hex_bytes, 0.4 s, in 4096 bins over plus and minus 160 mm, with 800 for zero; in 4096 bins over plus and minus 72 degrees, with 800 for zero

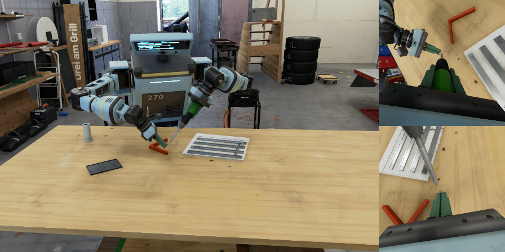R -131 595 1339, 61 78 10, 13 3 -99, 2. L -9 451 1363, -57 82 -9, 75 56 35, 33. Base. Camera 681, -1 35 94, 100 2 0

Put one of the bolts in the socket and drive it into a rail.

8337FA84180580D7C2FFF7FC7FB7FC800800800FFC800800800
